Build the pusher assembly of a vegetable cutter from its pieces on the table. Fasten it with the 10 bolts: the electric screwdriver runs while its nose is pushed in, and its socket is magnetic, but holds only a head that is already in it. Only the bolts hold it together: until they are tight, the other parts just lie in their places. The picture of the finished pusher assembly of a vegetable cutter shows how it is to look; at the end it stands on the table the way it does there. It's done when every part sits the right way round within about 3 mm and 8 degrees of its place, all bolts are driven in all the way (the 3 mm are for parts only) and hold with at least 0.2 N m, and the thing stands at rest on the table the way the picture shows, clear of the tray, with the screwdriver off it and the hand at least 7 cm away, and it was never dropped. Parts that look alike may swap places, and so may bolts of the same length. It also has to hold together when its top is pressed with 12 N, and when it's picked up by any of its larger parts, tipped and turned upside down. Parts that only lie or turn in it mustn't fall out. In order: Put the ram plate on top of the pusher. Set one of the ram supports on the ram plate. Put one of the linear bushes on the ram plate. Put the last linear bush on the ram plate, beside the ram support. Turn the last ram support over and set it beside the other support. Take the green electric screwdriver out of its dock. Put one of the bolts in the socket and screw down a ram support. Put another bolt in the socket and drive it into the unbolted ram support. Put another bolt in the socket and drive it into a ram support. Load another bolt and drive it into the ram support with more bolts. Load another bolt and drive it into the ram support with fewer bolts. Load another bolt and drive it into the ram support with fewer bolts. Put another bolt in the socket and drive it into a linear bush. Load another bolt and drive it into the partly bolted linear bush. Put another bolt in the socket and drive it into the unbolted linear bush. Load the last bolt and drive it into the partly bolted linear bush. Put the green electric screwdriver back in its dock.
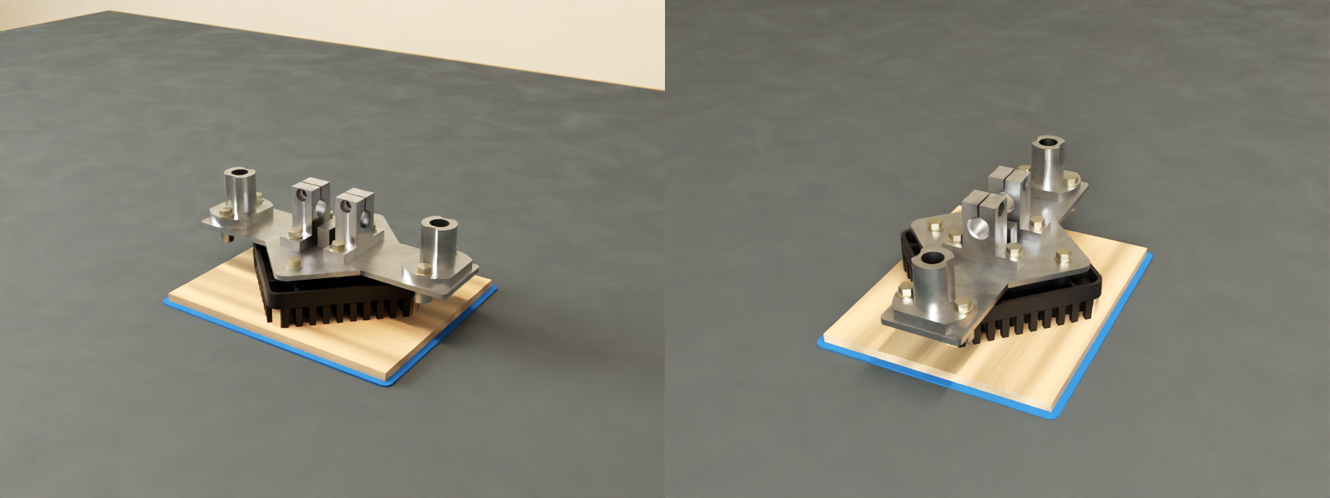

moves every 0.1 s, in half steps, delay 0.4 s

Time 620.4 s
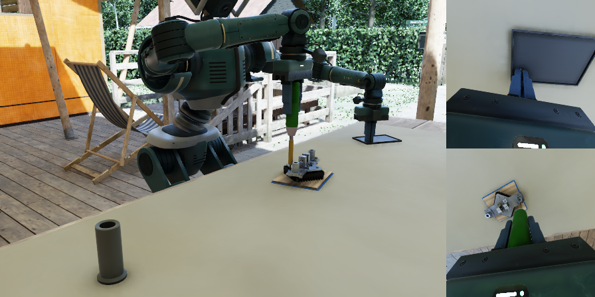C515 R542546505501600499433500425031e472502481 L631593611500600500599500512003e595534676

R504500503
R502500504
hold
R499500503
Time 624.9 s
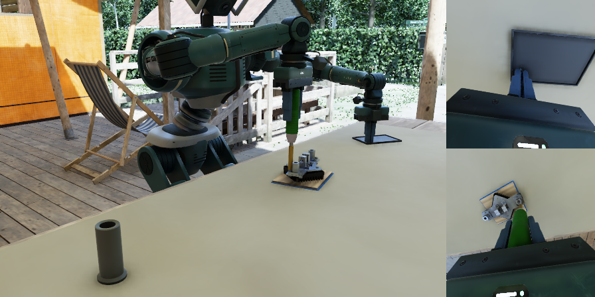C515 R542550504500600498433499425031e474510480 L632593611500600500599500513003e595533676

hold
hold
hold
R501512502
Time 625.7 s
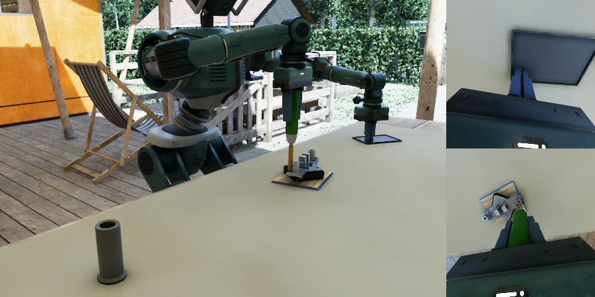C515 R542551504500600498434499425031e473511480 L632593611500600500599500512003e595533676

hold
hold
hold
hold
hold
Re507550501
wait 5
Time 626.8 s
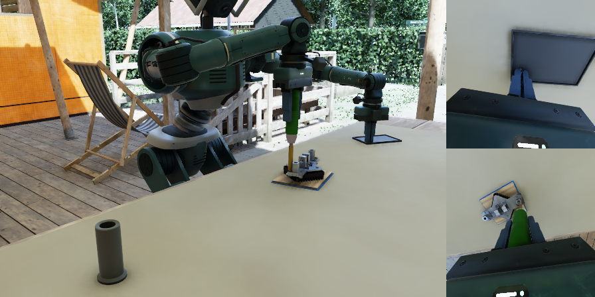C515 R542551505500600498433499425031e474514480 L632593611500600500599500512003e595534676

hold
hold
hold
hold
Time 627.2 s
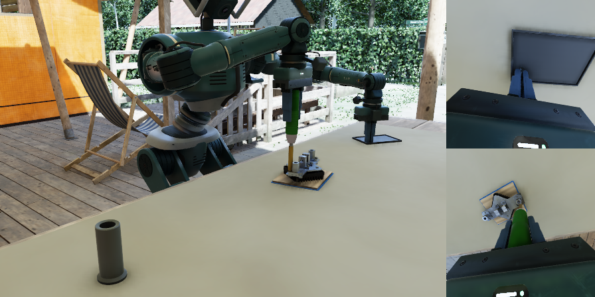C515 R542551504500600498433499425031e475516480 L631593611500600500599500512003e595535676

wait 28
L502498499
R503508501 L501492497
R502502499e496488500 L498482496499504503500
R502494499 L492470493496514505500
R500482500e493474499 L482462487492528506500e498486505
R501468502e495460503 L468460478486546507500
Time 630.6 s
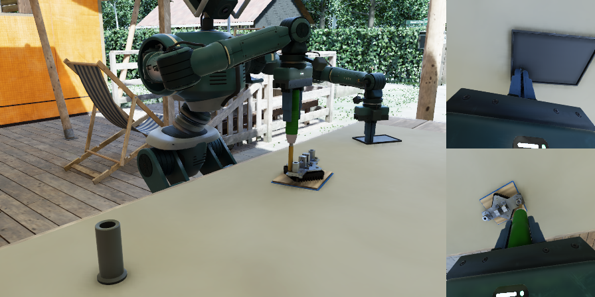C515 R542551504500600498433499425031e475516480 L632593611500600500599500512003e595535676

R500450504e496444505 L457462468480560510500e497486508
R501442506e496440509 L448468464474572511500
R503440510e498432514 L447470462470578507500
R505450522e506446517 L442482462466580504500
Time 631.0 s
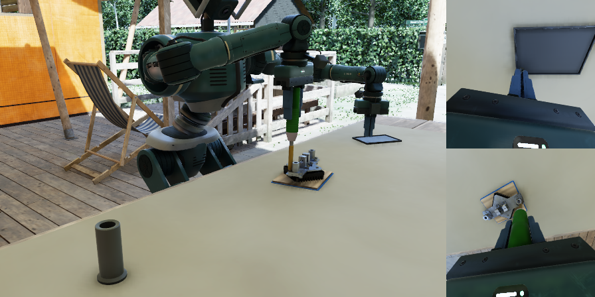C515 R543548504500600499434499425031e474513480 L629586608496600496600504498003e595534677

R511458539 L443484459465578502500
R514472558 L441488459462576500500
R515486573 L441490460457576495500
R516494584 L445490463455574492500
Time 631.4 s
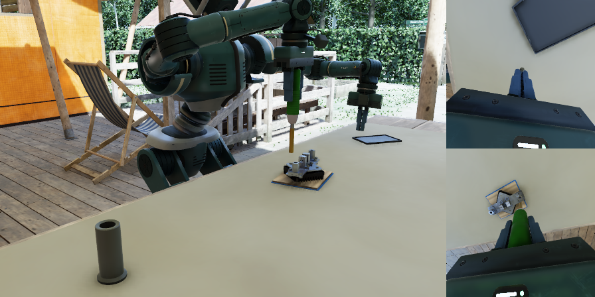C515 R543537506500600499433500425031e474500482 L618580601485597482584503446003e595532678

R518496587 L448492464453572488500
R523496589 L444496461451570487500
R524496587 L443494459449568484500
R525494584 L445494459447566480500
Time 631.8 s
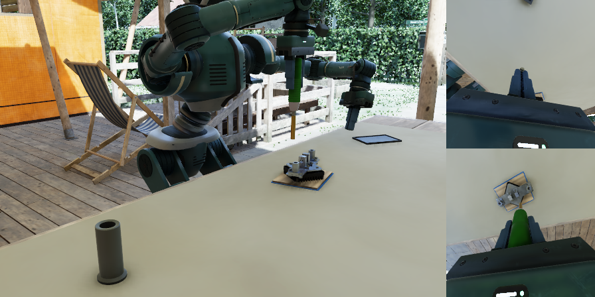C515 R546532519500600499433499425031e479494486 L606577592472590467542480411003e594532680

R522494578 L446494460443564477500
R519496571 L446496460440560475500
R513498561 L445496459439556473500
R508496541 L447494458438554471500
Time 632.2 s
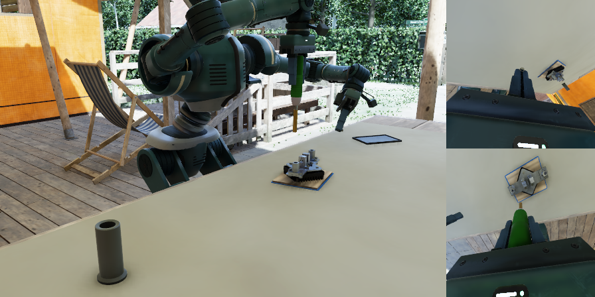C515 R550531538500600499433499425031e490491493 L594576584460579453492446416003e593534681

R505496522 L448494459437550469500
R503498510 L449494458435546466500
L448496459433542465500
L446496460432540463500
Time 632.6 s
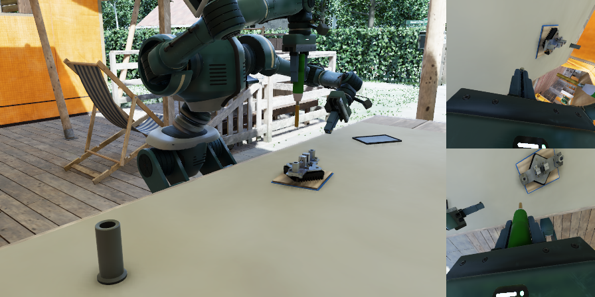C515 R554531552500600499433499425031e500489501 L582575575451564442450424458003e592539680

L447494462431536461500
L447492467430530460500e478552487
L447490471431526461500
L452490473437522465500
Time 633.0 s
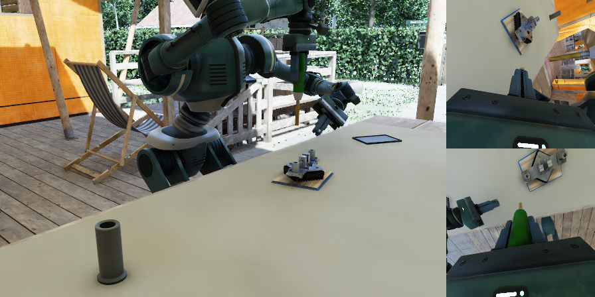C515 R555530554500600499433499425031e501488503 L571574566443547432427433515003e590548678

L460494475448516468500
L473496482464508478500
L484498490478504487500
L494500496
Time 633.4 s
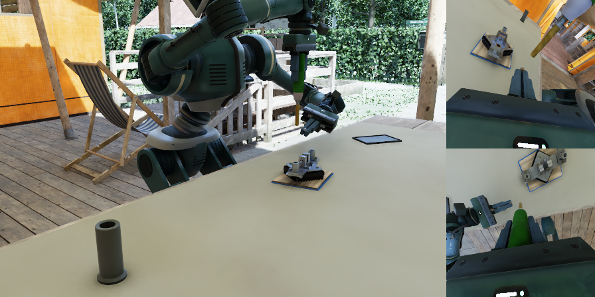C515 R555531554500600499433499425031e501488503 L560572559438528426421474556003e585559674

hold
hold
hold
hold
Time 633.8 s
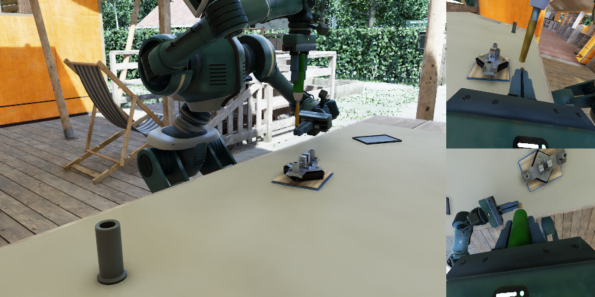C515 R555531554500600499433499425031e501488503 L555571556437519424423500564003e580568671

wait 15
R499500503
R500502504
R500504509
R500504509
R502504508
R501504506
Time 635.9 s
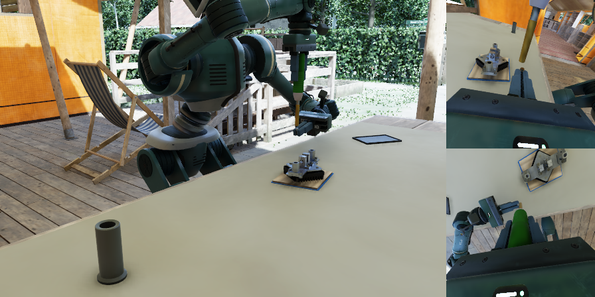C515 R554531554500600499433499425031e501488503 L555571556437519424423500564003e580568671

R499506503 L500498500
R498506501
R500504500
hold
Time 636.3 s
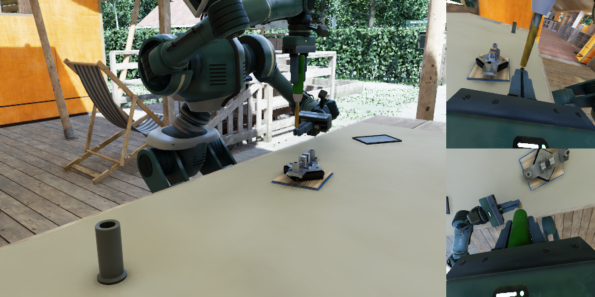C515 R555532556500600499433499425031e502488503 L555571556437519424423500564003e580568671

R500502500500474500500
R499502498500430500500e502512495
R499502498500400500500
R498502501500392500500
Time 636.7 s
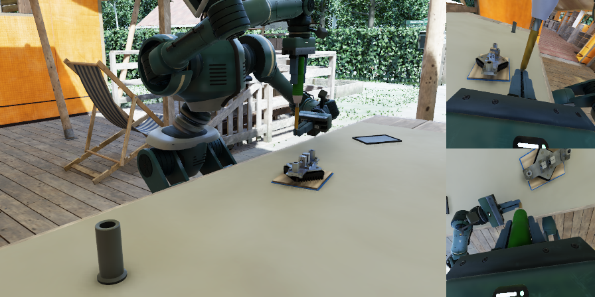C515 R555533556500600499433499425031e503489503 L555571556437519425423500564003e580568671

R498502501500390500500 L500498500498500501500
R498504501501390502500e500506496
R497504499501446502500
R497502499500532500500e489478501
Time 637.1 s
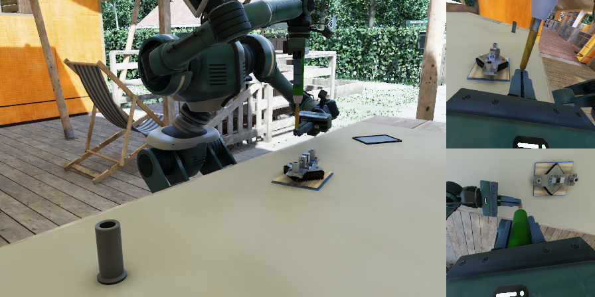C515 R555533556501600499480500402031e503491503 L555571556437519425423500564003e580568671

R498502501500590500500
R501502502500610500500
R502502504498612501500
R500502504498610501500
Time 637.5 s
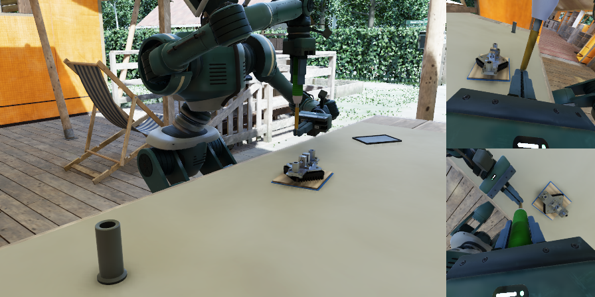C515 R554533556501600500531500405031e504493502 L555571556437519424423500564003e580567671

R499502503500582500500
R500502500500538500500
hold
hold
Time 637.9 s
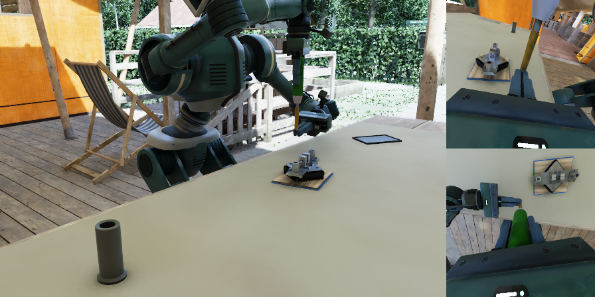C515 R554533557501600499455500410031e502487503 L555571556437519425423500564003e580568671

hold
R500502500500492500500
R501502497500456500500
R500500496500414500500
R501500497500394500500
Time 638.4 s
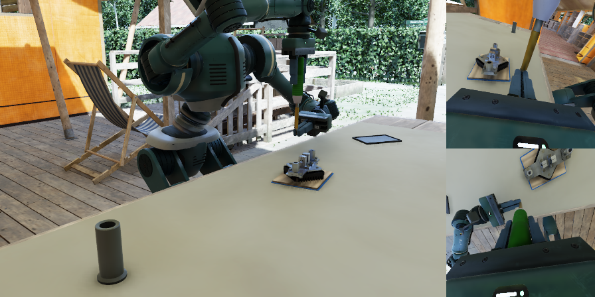C515 R554533557501600500433500426031e501484504 L555571556437519424423500564003e580568671

R498502501498388501500
R498502501500388500500
R497502499500390500500
R497502495500390500500
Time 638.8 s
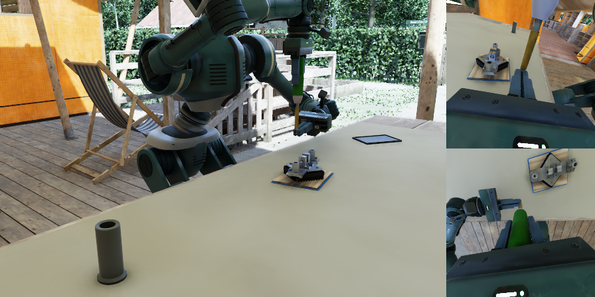C515 R555533556501600500459500409031e502487503 L555571556437519424423500564003e580568671

R499502494501404502500e497504495
R500502496501480502500e489476501
R500502500500560500500
R499502503498600501500
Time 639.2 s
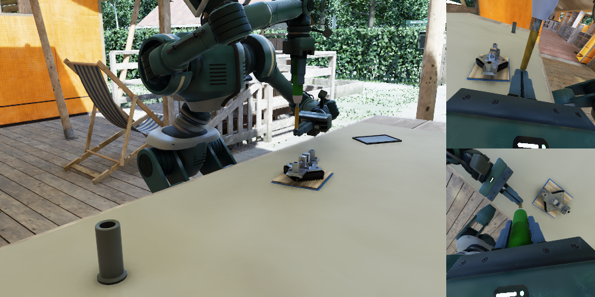C515 R554533556501600500537500407031e503493502 L555571556437519424423500564003e580568671

R497502504498608501500
R497502504500610500500
R497502504500610500500e488468511
R499502503500610500500
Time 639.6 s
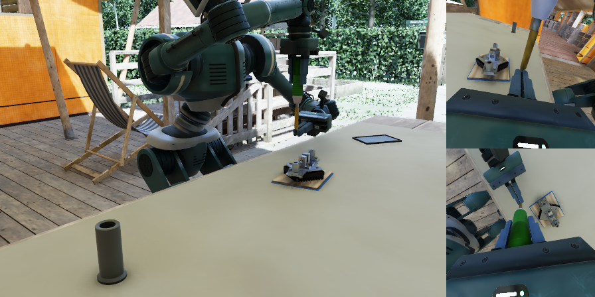C515 R554533555501600501553500415031e502490502 L555571556437519424423500564003e580568671

R502504504500602500500
R501504502500564500500
R500502500500524500500
R500502500
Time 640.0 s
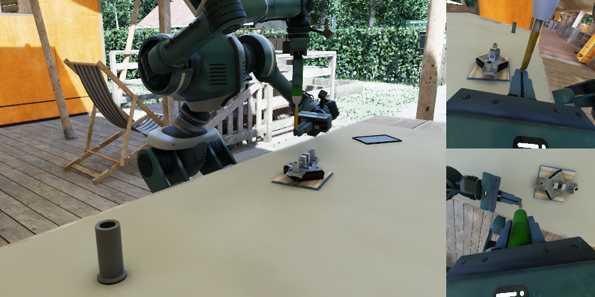C515 R554533556501600500476500403031e500484504 L555571556437519425423500564003e580568671

R500502500498500501500
hold
hold
hold
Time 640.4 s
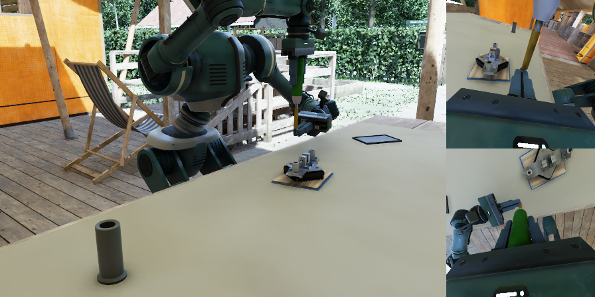C515 R554533556500600500433500426031e499480505 L555571556437519425423500564003e580568671

R500500500
R500496500
R499490498
R497486495
R498484492
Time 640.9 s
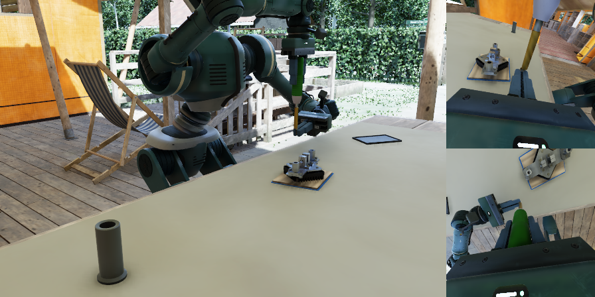C515 R554533557500600500433500426031e499480506 L555571556437519424423500564003e580568671

R497486490
R498490492
R499494494
hold
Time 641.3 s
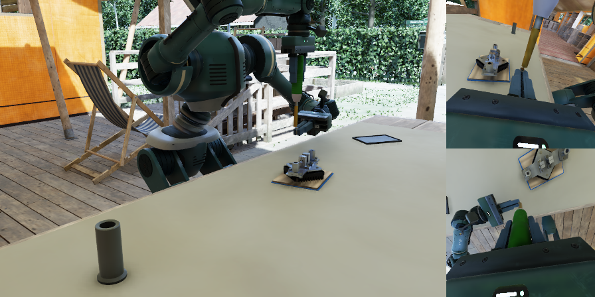C515 R554532556500600499433499426031e499480506 L555571556437518424423500564003e580568671

R499498498
hold
hold
hold
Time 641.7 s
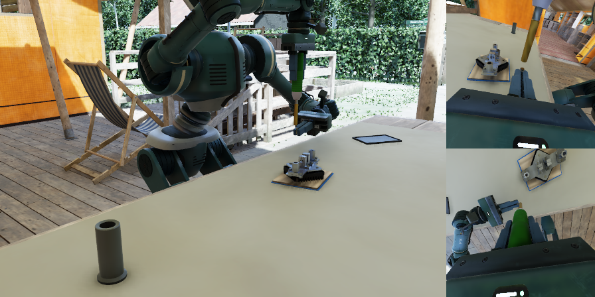C515 R554530554500600499433499426031e497479505 L555571556437518424423500564003e580568671

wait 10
R501500502
R505502504
R506504508
R507506510
R507506510
R505506506
R504504503
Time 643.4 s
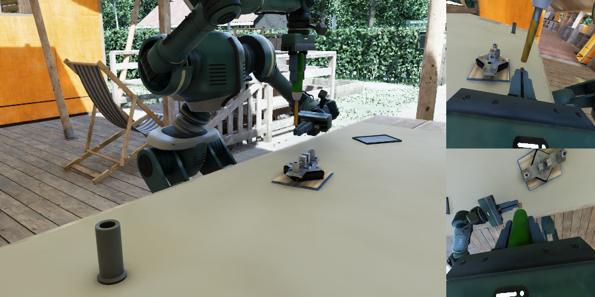C515 R554531555500600499433499426031e498479505 L555571556437518424423500564003e580568671

R502504499
R501504497
R499504498
R499502498500472500500
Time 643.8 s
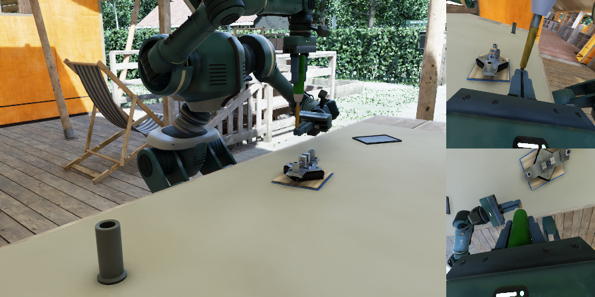C515 R555532556500600499433499426031e499480507 L555571556437518424423500564003e580568671

R499502498500430500500
R499502498500400500500
R500502500500392500500
R500502500500390500500
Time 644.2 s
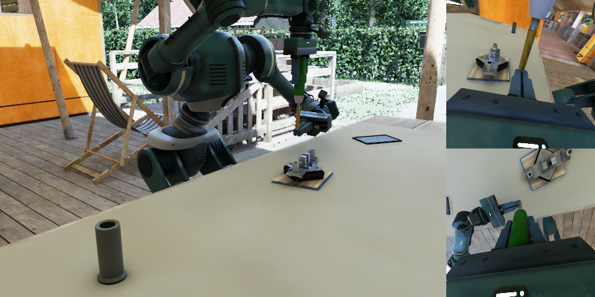C515 R556533556500600499433500426031e500481506 L555571556437519424423500564003e580568671

R498502501500392500500
R497502499500446500500
R497504499500532500500e494488501
R498504501500590500500
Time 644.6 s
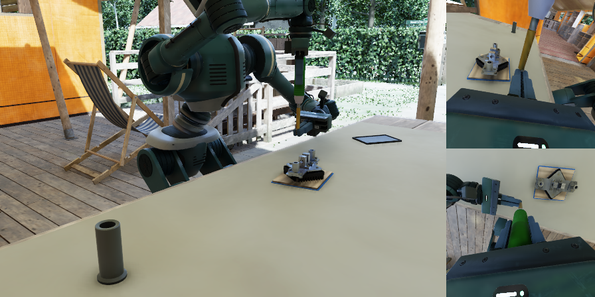C515 R556533556501600500490500400031e501486504 L555571556437519424423500564003e580568671

R499504503498608501500
R502504504500610500500
R502504504500610500500
R503504501500582500500
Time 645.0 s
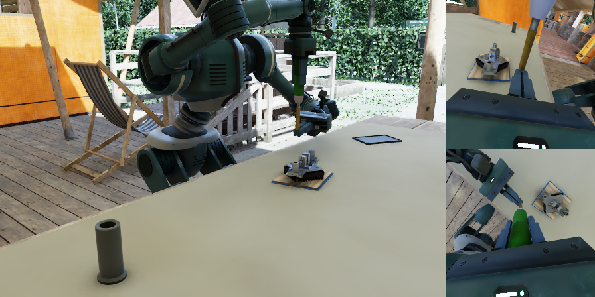C515 R555533556501600500523500403031e502488503 L555571556437519425423500564003e580568671

R501502502500540500500
R500504500
hold
hold
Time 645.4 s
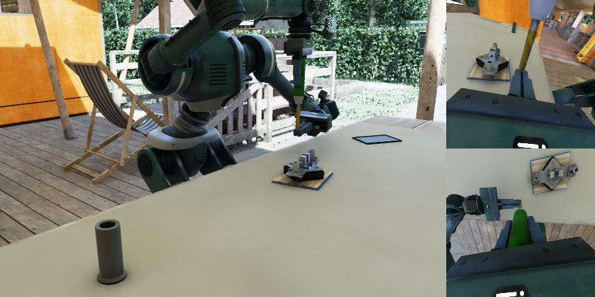C515 R555534556500600499447500415031e500482505 L555571556437519424423500564003e580568671

R500502500500492500500
R502502499500454500500
R501500497500414500500
R501502497500394500500
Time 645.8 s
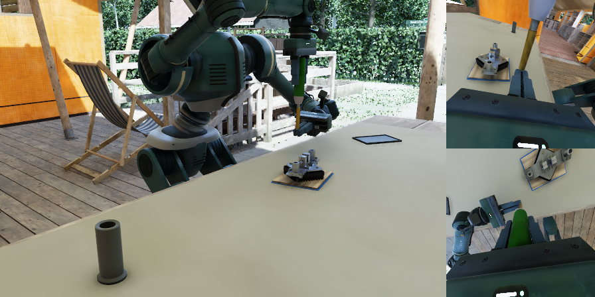C515 R555534556500600499433500426031e500481506 L555571556437519424423500564003e580568671

R500502500500390500500
R498502501499388498500e508522494
R496504500499388498500
R497504495500390500500
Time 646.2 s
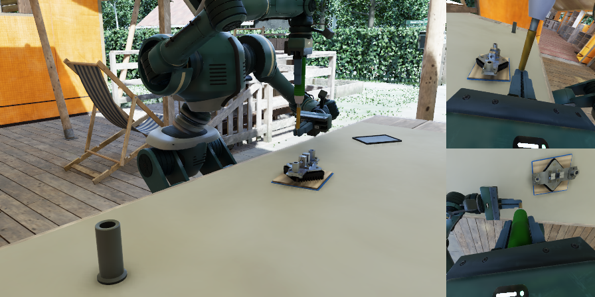C515 R556533556501600500468500405031e501484505 L555571555437519424423500564003e580568671

R501502493498404501500
R501502497498478501500
R499502503500558500500
R497504504500600500500
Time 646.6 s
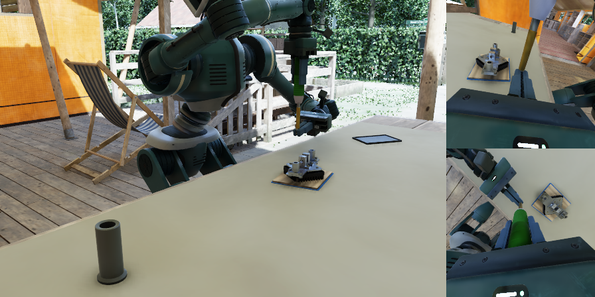C515 R555533556501600500546500411031e502489503 L555571556437519424423500564003e580568671

R497504504500608500500
R499504503500610500500
R499504503500610500500
R501504502500610500500e490468512
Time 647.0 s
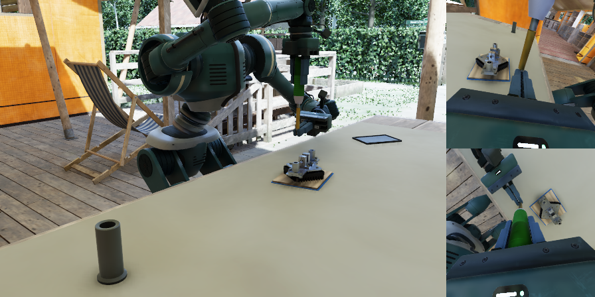C515 R555533555501600500544500410031e503490503 L555571556437519425423500564003e580568671

R501504502500604500500
R501502502498566501500
R500502500498524501500
hold
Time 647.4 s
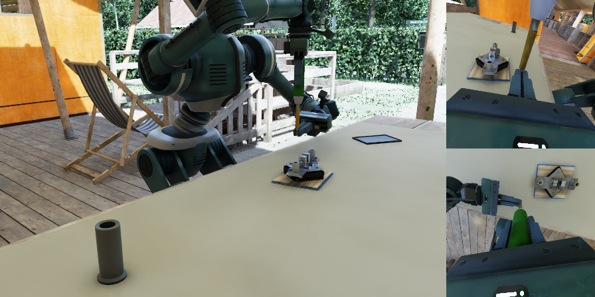C515 R555534556501600500467500406031e501485504 L555571556437519424423500564003e580568671

hold
hold
L500498500500500500514
L500498500500500500508
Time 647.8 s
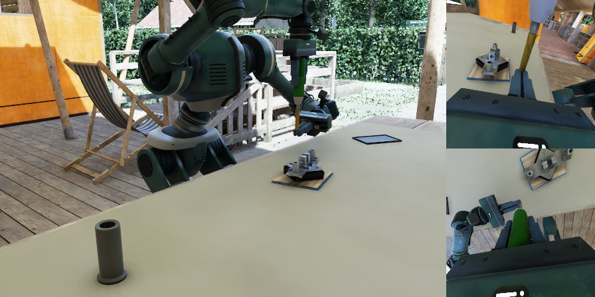C515 R555534556500600500433500426031e500481506 L555571556437519424423500564003e580568671

R498502501500500500500
hold
R500498500 L501500502
R500496500 L505500506
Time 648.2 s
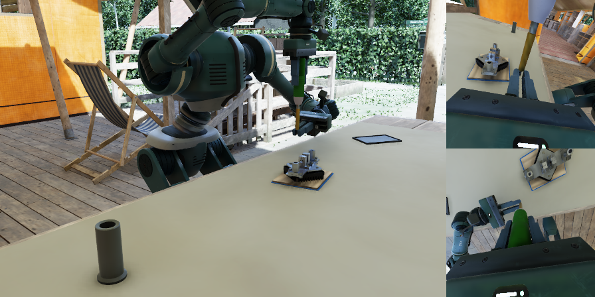C515 R555534556500600499433500426031e500481506 L555571555437519425423500564012e580568671

R500492496 L513496516
R499492485 L522492529
R497492468 L530484541
R494498449 L537476551
R492500432 L544466556
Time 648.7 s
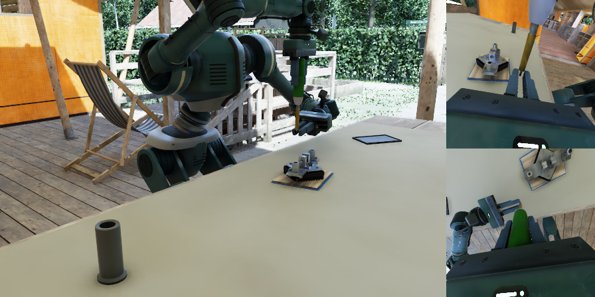C515 R555534556500600499433500426031e500481506 L556571556437519424423500564011e580567672

R491500421 L549458560
R489500413 L548456559
R487502414 L543460554
R488504416 L535468543
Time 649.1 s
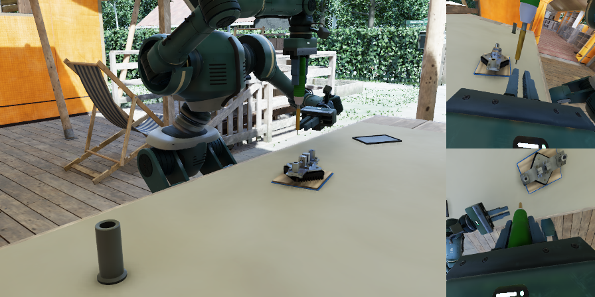C515 R554533550500600499433500426031e496482502 L562568564438519424423500564011e580562679

R488502416 L525478527498502501500
R489500413 L514488515
R489498413
R490502420 L501498502
